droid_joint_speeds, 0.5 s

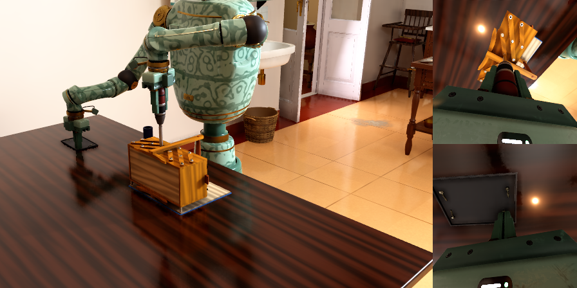R joints 34 17 -19 69 60 -113 40, 507 -281 15, 0 -1 -100, -13 99 -1, 2. L joints 111 47 -108 95 -110 99 -60, 502 267 299, 0 0 -100, -97 -26 0, 35. Torso joints 370. Base. Camera 1432 1478 757, -65 -67 -36, -72 70 1

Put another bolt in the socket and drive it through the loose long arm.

[-0.01, 0.00, 0.02, 0.05, 0.03, -0.04, 0.03, 1.00, 0.00, 0.00, 0.00, 0.00, 0.00, 0.00, 0.00, 0.77, 0.000, 0.000, 0.000, 0.000]
